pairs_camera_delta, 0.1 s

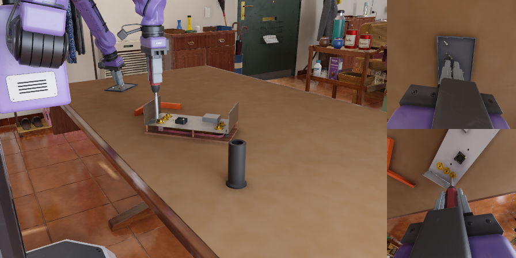R -118 -157 1056, 2 94 35, 45 31 -84, 28. L -359 -229 1670, 17 80 58, 87 16 -47, 8. Base. Camera 1155, -2 -94 -35

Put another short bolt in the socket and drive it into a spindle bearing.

R: position x=+2 y=+0 z=+0 rotation rx=-0.1 ry=+0.3 rz=+0.6 grip=-28 | L: position x=+0 y=+0 z=+0 grip=+1 | base forward=+0 left=+0 turn_left=+0.0
